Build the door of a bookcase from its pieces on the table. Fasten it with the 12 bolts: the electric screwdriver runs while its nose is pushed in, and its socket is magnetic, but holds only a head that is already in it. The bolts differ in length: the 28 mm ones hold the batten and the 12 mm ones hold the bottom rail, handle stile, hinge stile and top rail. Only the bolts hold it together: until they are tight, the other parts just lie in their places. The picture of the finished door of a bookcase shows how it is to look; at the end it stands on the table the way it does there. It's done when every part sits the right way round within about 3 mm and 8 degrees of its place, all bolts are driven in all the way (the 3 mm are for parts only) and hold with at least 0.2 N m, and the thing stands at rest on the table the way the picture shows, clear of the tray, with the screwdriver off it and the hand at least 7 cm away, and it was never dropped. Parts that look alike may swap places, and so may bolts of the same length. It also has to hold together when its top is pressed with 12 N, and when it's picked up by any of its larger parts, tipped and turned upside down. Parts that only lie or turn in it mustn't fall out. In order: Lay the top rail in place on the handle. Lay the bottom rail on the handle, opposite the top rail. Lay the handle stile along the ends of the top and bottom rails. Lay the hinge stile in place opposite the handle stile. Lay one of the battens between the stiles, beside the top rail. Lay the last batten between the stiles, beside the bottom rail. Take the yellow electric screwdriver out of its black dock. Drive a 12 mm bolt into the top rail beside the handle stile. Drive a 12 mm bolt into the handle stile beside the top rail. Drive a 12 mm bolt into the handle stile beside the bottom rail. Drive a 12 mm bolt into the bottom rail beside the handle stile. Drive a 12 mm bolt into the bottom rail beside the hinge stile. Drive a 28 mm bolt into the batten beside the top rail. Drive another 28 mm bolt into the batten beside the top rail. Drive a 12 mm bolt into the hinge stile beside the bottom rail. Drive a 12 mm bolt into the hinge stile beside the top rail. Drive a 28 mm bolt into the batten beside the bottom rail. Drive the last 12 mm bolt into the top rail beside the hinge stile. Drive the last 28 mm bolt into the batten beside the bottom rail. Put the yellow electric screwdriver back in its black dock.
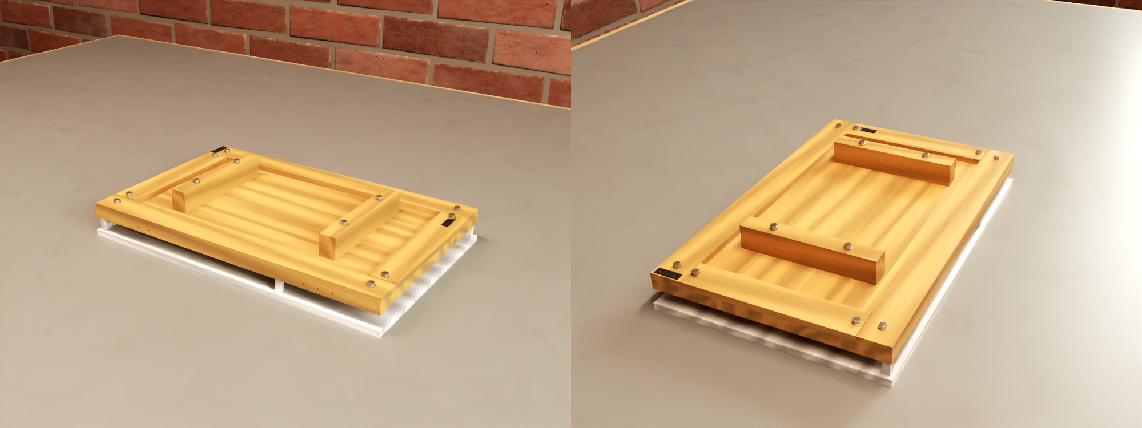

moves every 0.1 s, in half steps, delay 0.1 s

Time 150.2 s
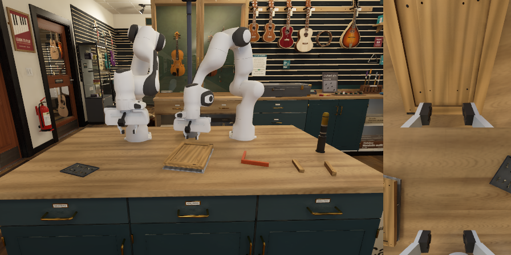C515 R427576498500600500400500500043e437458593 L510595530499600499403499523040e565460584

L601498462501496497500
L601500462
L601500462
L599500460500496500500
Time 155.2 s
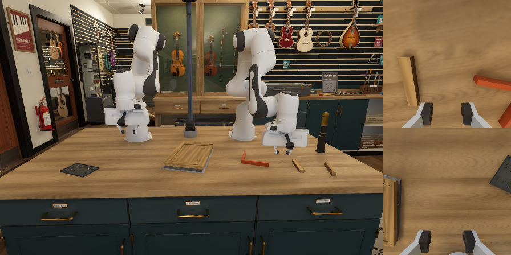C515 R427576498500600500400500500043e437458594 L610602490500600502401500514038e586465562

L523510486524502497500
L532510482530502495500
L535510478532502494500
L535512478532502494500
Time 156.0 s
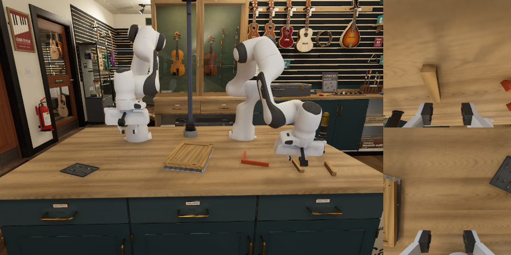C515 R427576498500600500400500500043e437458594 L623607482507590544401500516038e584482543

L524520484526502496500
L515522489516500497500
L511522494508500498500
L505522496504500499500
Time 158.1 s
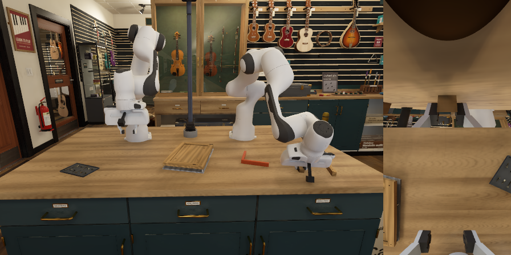C515 R427576498500600500400500500043e437458594 L627616479510582556401500517021e591493534

L503500501500500500500
hold
L500500500
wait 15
R500500500500500500488
R511496501501494497500 L498488501
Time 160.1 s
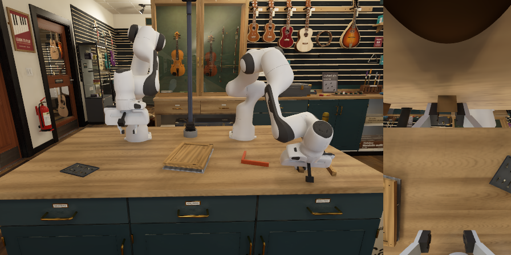C515 R427576498500600500400500500043e437458594 L627616479510582556401500517021e591493534

R528492504503486491500 L498468501
R551486509507476481500 L490448501496498501500
R574482514510464472500e471492503 L478438505495496504500
R590476518511456463500 L461434510491492505500
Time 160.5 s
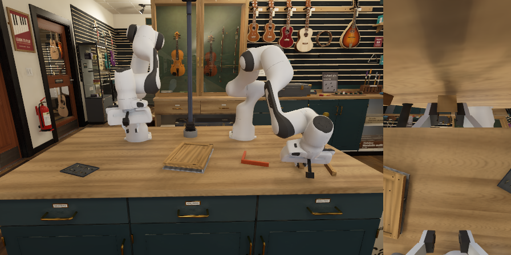C515 R435574499510599504401510486031e433456595 L626608480509583555401500516021e590486539

R597470522510452457500 L442434516487488506500
R600468523506450454500 L426438519483486507500
R601470522504452453500 L414442519480484509500
R601474521501454451500 L405450519480484510500
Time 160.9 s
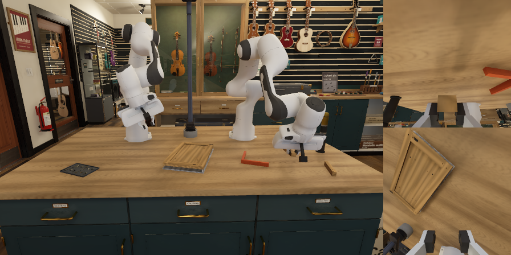C515 R455568504536592518420540454031e426455593 L613594483500589546400497508021e588472553

R601476521498456448500 L405454519480484510500
R592478519495462451500 L404462522481482512500
R580478515494470456500 L398466524481482514500
R564482511495478464500 L397474524483482514500
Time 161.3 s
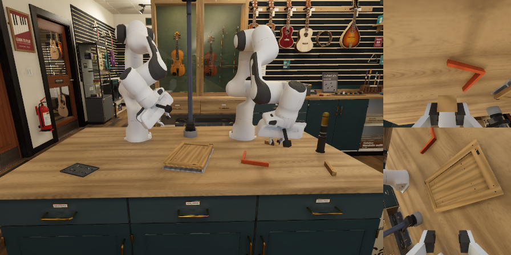C515 R477563508560574532460562432031e419455585 L589584488487595530401488494021e587462567

R552486511495482470500 L396476522483482514500
R538488509495488478500 L398476522481482514500
R523492507498494486500 L398474524481482514500
R511496503498498494500 L398476524484482516500
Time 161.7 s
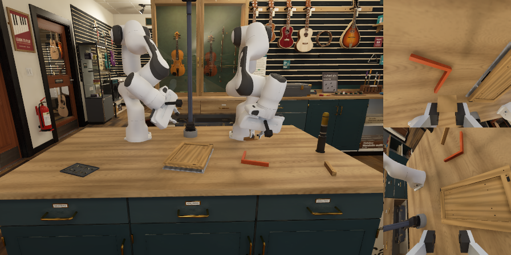C515 R486560510567565536477564427031e417456582 L570580493476596516404478484021e586457580

R504500501499500498500 L398478522484484516500
R500500500 L398478522484484516500
L398474522485484517500
L398472522486484517500
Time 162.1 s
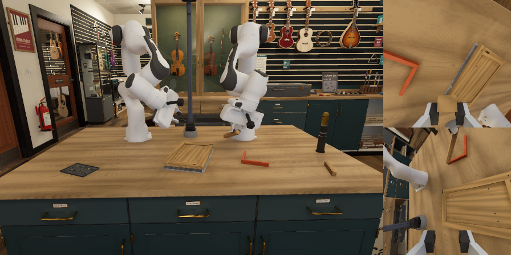C515 R486560510568564536478565427031e417456581 L548575498464593501410465475021e585455588

L398474522486484517500
R500500500 L397474524487484519500
L399474526487484519500
L405474524487484519500
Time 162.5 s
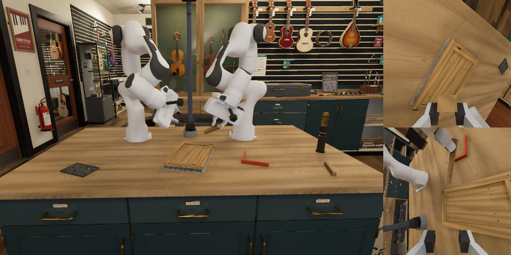C515 R486560510568564536478565427031e417456581 L523568503451586485420449468021e582454593

L412480521489486518500
L426484519492490515500
L442488514493492511500
L459488509494494508500
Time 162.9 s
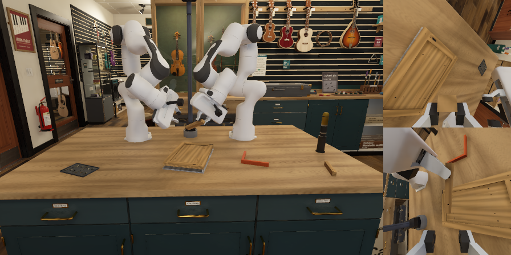C515 R486560510568564536478565427031e417456581 L509564507444579475429439465021e578455593

L475494506497496505500
L487496504
L496498501501500502500
hold
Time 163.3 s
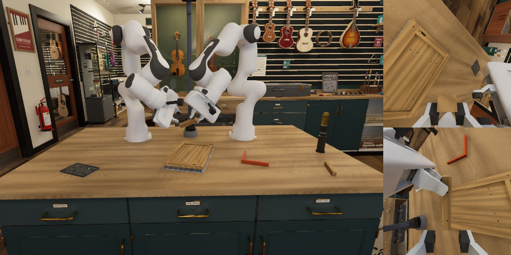C515 R486560510568564536478565427031e417456582 L504563509442577473432436464021e577455593

hold
L500500500
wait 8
R503502501
R513512507
R526524515
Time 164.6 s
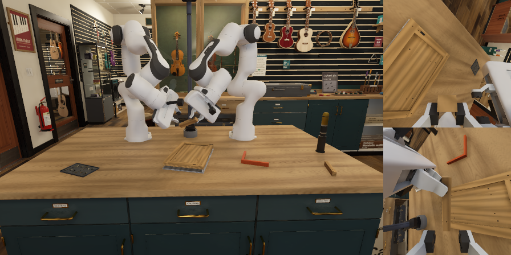C515 R487561510568564536478564427031e417456581 L504563508442577473432436464021e577455593

R531528519500502500500
R531528518
R528524514
R523518512
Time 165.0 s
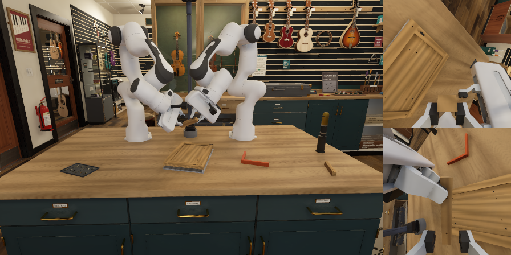C515 R493567514569563535478565427031e414457576 L504563508441576473433435464021e578455593

R518512509
R513510508501500502468
R508506506
hold
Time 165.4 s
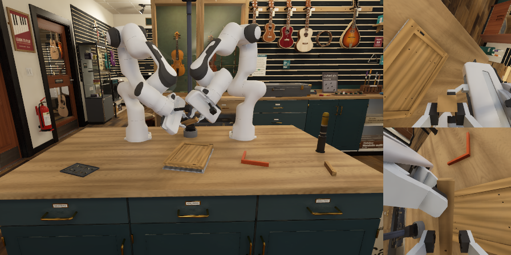C515 R496569515570562535479565427019e414458573 L504563508441576473433435464021e578455593

R502500499499500504500
hold
hold
hold
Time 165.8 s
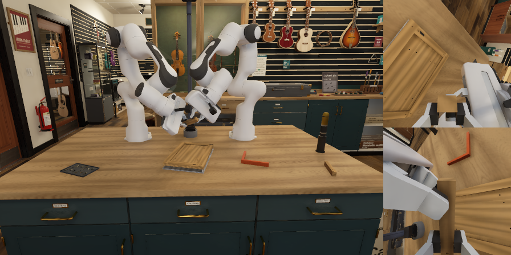C515 R496569515570563535479565427015e414458573 L504563508441576472433435464021e578455593

hold
hold
Re513498507
L496502501499500496518
hold
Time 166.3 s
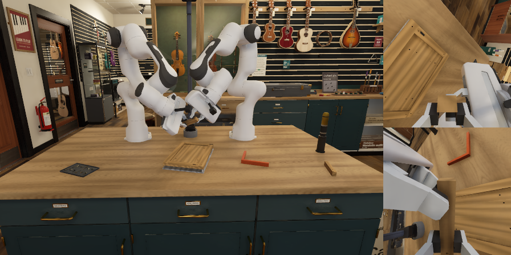C515 R496569515570563535478565427015e415458574 L504563508441576472433435464034e577455593

hold
L497502503501502497500
hold
hold
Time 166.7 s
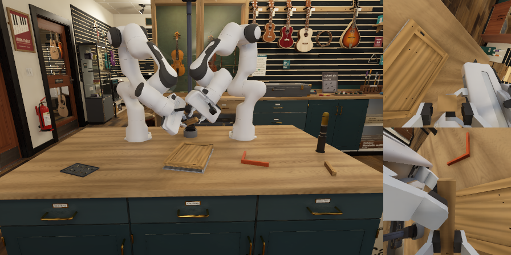C515 R496569515570563534478564427015e415458574 L504563508441576473433435464039e578455593

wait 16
L507488508
L521472514
L550466513498502494500
L578474507497506490503
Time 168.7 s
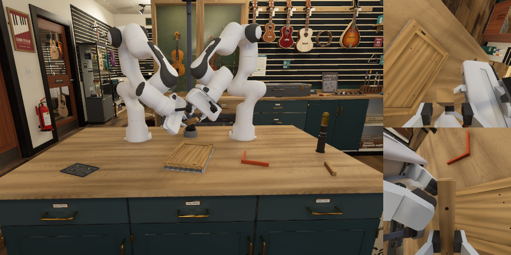C515 R496569515569564535477564427015e415458574 L507559510442577473432436465039e583453599

L593498496498510486500
R500502500501500502500 L597524482499512484500
R500514494491498511500 L600540477499512484496
R498528486480492523500 L602540478499512484500
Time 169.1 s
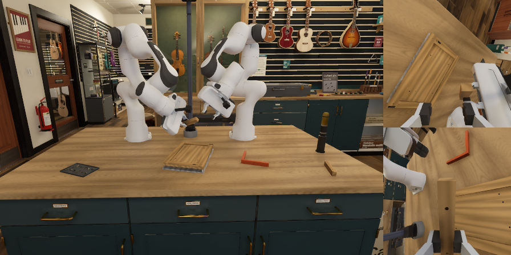C515 R496570515566567534476562425015e415458574 L530561507449583476422444472042e588453604

R495548477467486542500 L601536481498512482500
R492566469455482558500e527512479 L599532481498512482500
R494570468454480559500e545516477 L595530482499512484500
R497566471459482555500e557518480 L589532482501512485500
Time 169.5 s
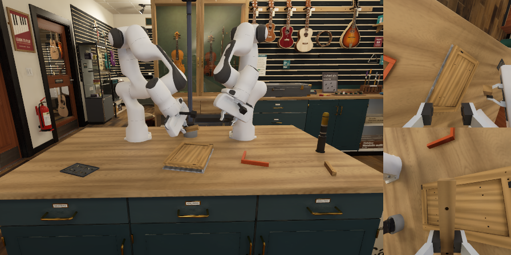C515 R494581510539590521470534411015e421461569 L548568504457588479414453480038e590453601

R497566476465484549500 L587532483501512485500
R501568483472486538500 L594536479501512483500
R500568487483490526500e546530467 L601536474501514483500
R500564494490494516500 L603538474501514483500
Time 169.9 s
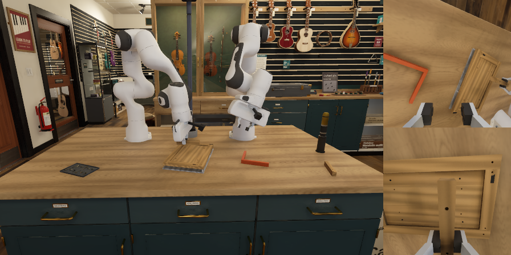C515 R494595505507600503474505404015e431467562 L568575500466593484407464489038e590454594

R499552498 L603538474501514485500
R497536499 L602540476501514485500
R497520499 L602540478501514483500
L601540481503514482500
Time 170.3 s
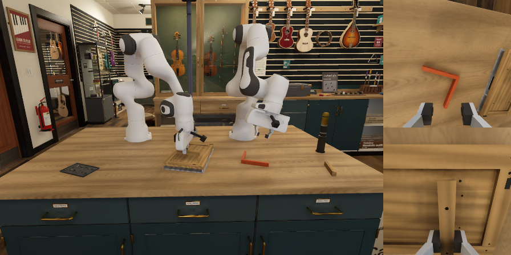C515 R494605504502600500475501403015e435471558 L590583494475596489403474500038e591456582

R500502500 L603538480503514484500
L603538480503514484500
L601538481503516484500
L600538479503516484500
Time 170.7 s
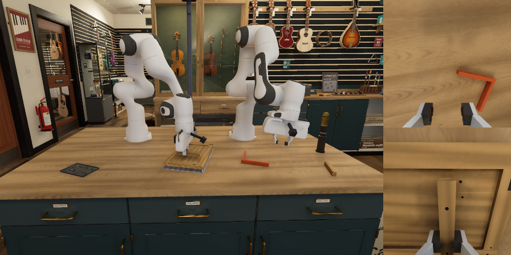C515 R494605504502600500475501403015e435471558 L612592490485599494402486511038e594461569

L600536479503514484500
L595532481503514484500e508532447
L583526482502512487500
L566520483503510491500
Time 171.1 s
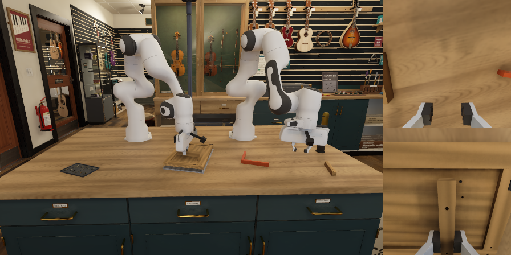C515 R494605504502600500475501403015e435471558 L633599486495600498403496522038e596468558

L546514487502506493500
L529508491501504496500
L515504495501502496500
hold
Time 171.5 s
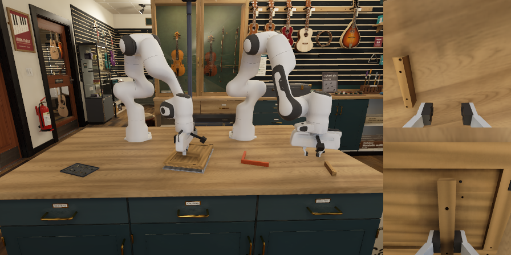C515 R494605504502600500475501403015e435471558 L642602484499600500404499527038e598471554

L500500500
hold
hold
hold
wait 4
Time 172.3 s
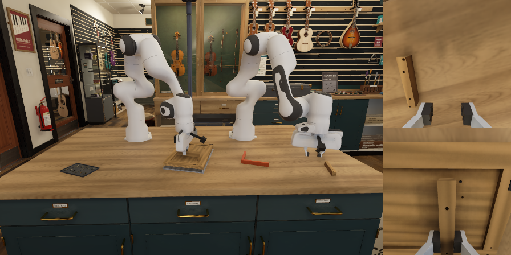C515 R494605504502600500475501403015e435471558 L643602484500600500404500527038e598471554

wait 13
R499500496
R493504485
R491506478497502499500
R491508478
R495508483499502498500
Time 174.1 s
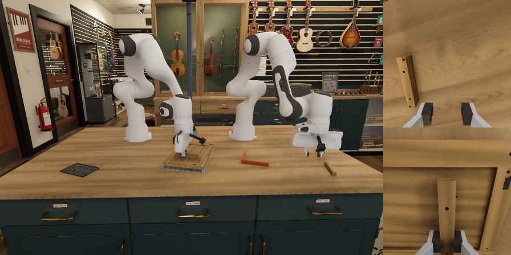C515 R492606501503600499474500403015e435472556 L643602484500600500404500527038e598471554

R497512490
R499510496
R500508500
R500506500
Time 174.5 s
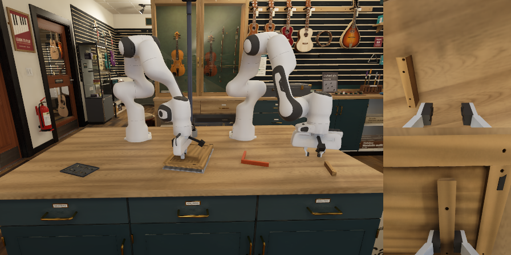C515 R492608499503600499474500404015e435473554 L643602484500600500404500527038e598471554

hold
hold
hold
hold
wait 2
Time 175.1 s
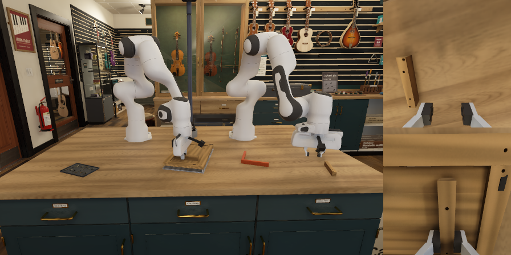C515 R492609499503600499474500403015e435474554 L643602484500600500404500527038e598471554

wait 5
R500500500
hold
hold
R500500500500500500514
R500500500500500500510
hold
hold
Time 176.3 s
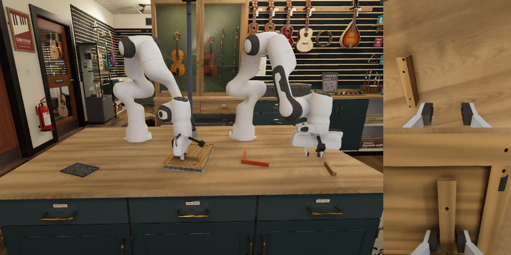C515 R492609499503600499474500403025e435474554 L643602484500600500404500527038e598471554

hold
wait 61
L509502501
L527506504
L545512509
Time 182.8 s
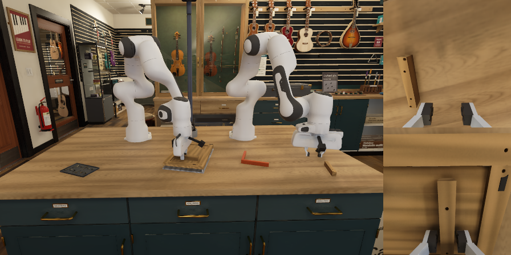C515 R492609499503600499474500403025e435474554 L646603484500600500404500527038e599471554

L558516511498502501500
L564520511
L564520511
L553520508
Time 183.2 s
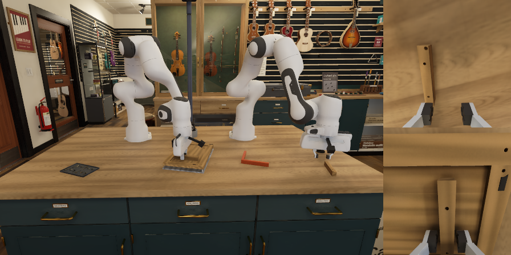C515 R492609499503600499474500403025e435474554 L659607486500600500404500528038e605475551

L538520507500500500500
L521522506
L511522503
L507522502
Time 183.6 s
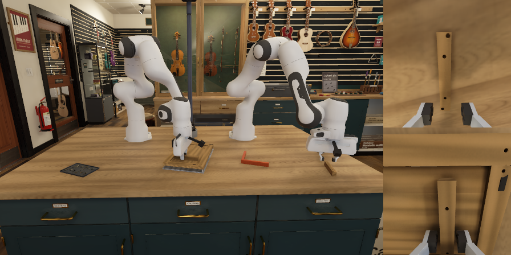C515 R492609499503600499474500403025e435474554 L664612487499600500404499528038e609478548

L504522499
L502520499
L500518500
L500512500500500500462
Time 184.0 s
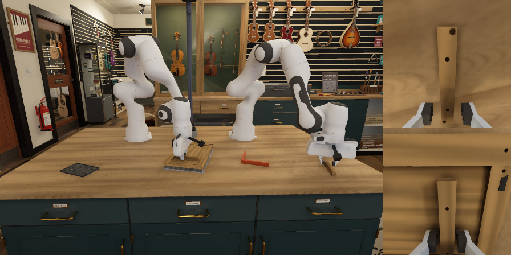C515 R492609499503600499474500403025e435474554 L664616487500600500404500528038e610481546

hold
hold
hold
hold
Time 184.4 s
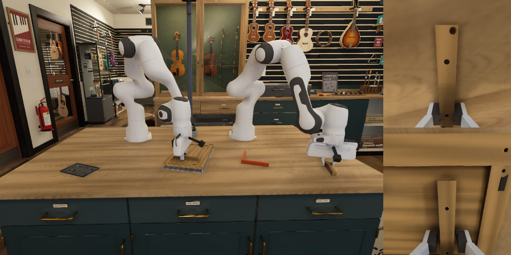C515 R492609499503600499474500403025e435474554 L664616487500600500404500528015e610482546

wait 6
Le533494517
hold
hold
L497500499
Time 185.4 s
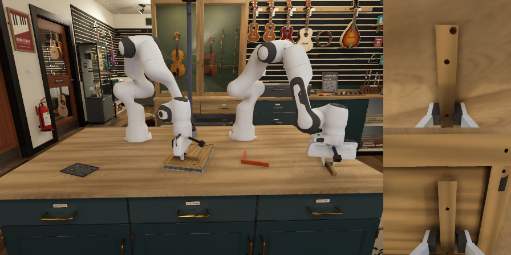C515 R492609499503600499474500403025e435474554 L664616487500600500404500528015e614481548

R500500500
hold
hold
hold
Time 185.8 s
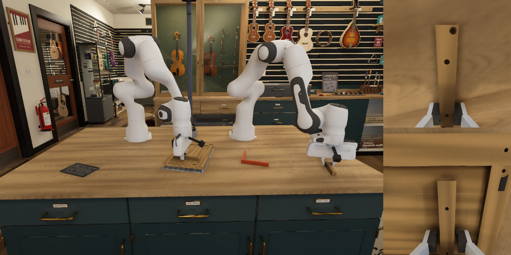C515 R492609499503600499474500403025e435474554 L664616487500600500404500528015e614481548

L500500500
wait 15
R500496500 L500496500
R500478500499502498500 L498478501
R500458500500508494500 L496456499500502500500
R502440499504526478500 L485438499499506504500
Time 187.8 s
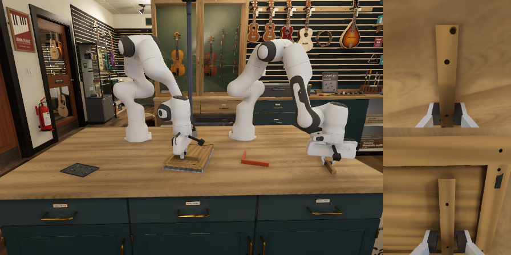C515 R492604499505600499472501404025e433471557 L664612487500600500404500529015e613478550

R499436498509546462507 L469436501501512508500
R497444497514558452500e427478506 L448432502498520513500
R496460499521562447500 L429434501499526517500
R496468499529562447500 L419440503498528520500
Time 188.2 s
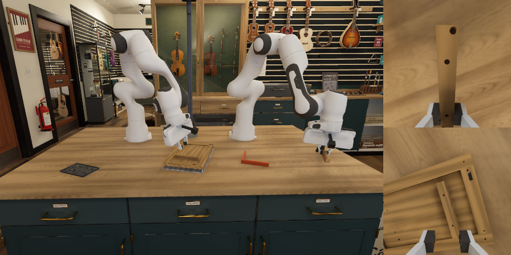C515 R491593499537593500441523423032e419466558 L653597487491600499410492542015e609469560

R497470499535560445500 L411450505496530522500
R497468499543558442500 L403458505493532525500
R497464499548556441500e335580449 L394464502491534526500
R497460497557550440500 L389472501491534526500
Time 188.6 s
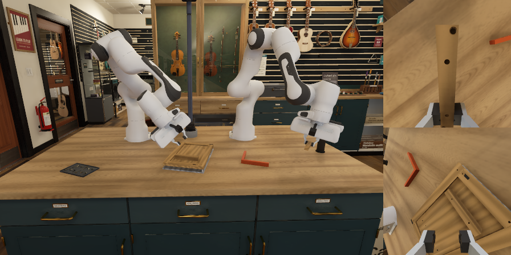C515 R491586500571571500434566465032e390476549 L633588488475597499424481563015e605462569

R496460495562544438500 L385476503489532526500
R496460495566536437500 L385480503488532527500
R495460497571530438500 L386482505487532525500
R495458497573522439500 L386484505485532526500
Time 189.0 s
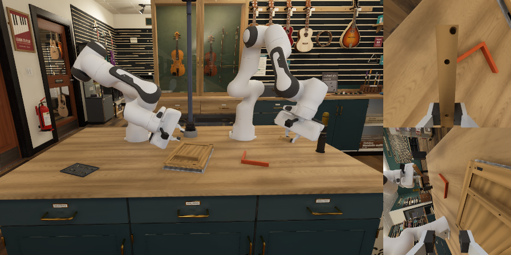C515 R490578499594533501467592520032e364497547 L609583489458591500446475581015e600459574

R493458498575514439500 L388484504483530526500
R491460497576506440500 L388486504483530524500
R491464497572498444500 L386486505481528525500
R491468499562492449500 L384486503479528526500
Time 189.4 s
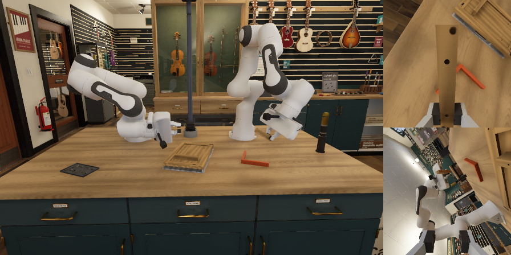C515 R488568499599486502509568573032e354512549 L582580490441581499473481594015e596458576

R493476498549490457500 L383486501479526526500
R494484500535492470500 L384486503479526526500
R496490501521494481500 L387486506477526526500
R497494499510496491500 L387486506474524525500
